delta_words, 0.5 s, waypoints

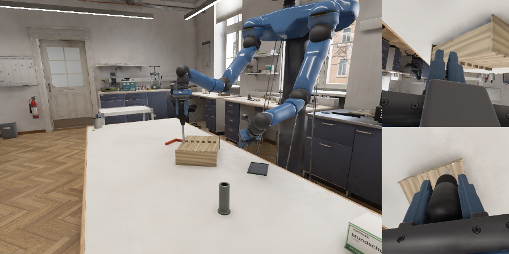R -52 201 1198, -4 97 -24, -94 4 34, 36. L 256 363 1112, -24 70 67, -96 -6 -28, 7. Base. Camera 501, 0 23 97, 100 2 0

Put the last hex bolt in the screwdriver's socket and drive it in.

R left 32 down 22 near 6 tipaway 3 tipleft 1 close 8 L right 0 tipaway 0 open 1 B499500500
